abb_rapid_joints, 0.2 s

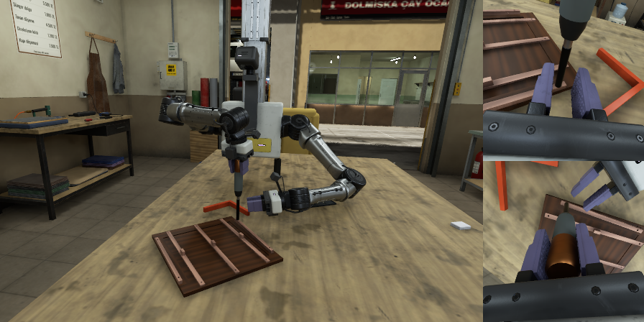R joints 104 10 -99 75 117 -89 86, 545 18 970, -19 8 -98, 39 92 -1, 30. L joints 46 40 -58 98 127 -35 110, 539 61 841, 17 -98 -14, -99 -17 0, 24. Torso joints 199. Base. Camera 1449 161 1235, -96 -14 -25, -15 99 2
T_ROB_R: MoveAbsJ [104.0,10.4,-98.6,74.7,116.8,-89.0,85.8], vmax, fine, tool0;
T_ROB_R: g_MoveTo 30.0;
T_ROB_L: MoveAbsJ [46.1,39.7,-58.3,97.9,127.2,-34.9,109.6], vmax, fine, tool0;
T_ROB_L: g_MoveTo 24.2;
Set_torso [199.4];
Set_base [0.0,0.0,0.0];

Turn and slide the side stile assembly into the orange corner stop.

T_ROB_R: MoveAbsJ [102.6,8.6,-96.9,72.7,113.9,-94.2,63.1], vmax, fine, tool0;
T_ROB_R: g_MoveTo 0.2;
T_ROB_L: MoveAbsJ [45.8,39.5,-58.2,97.7,127.3,-35.0,109.2], vmax, fine, tool0;
Set_torso [201.8];
